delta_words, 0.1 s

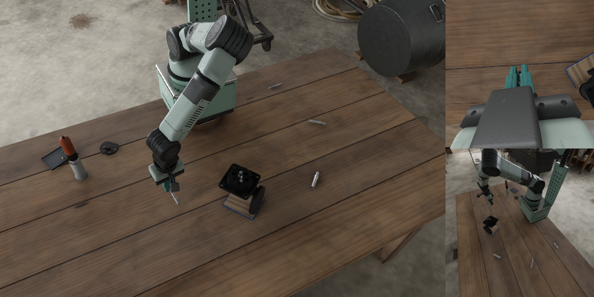R -157 978 649, -4 100 6, 84 0 54, 9. Camera 1113, 1 77 64, 100 -2 0

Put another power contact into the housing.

R right 24 up 17 away 18 tipaway 4 ccw 9 tipleft 3 close 9
